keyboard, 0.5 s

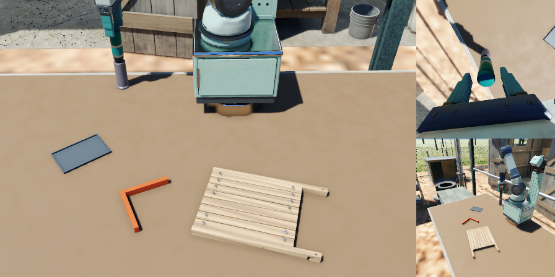R -299 691 1289, 0 100 0, -21 0 -98, 62. Camera 915, 0 67 74, 100 0 0

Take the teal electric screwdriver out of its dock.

> f46 x12
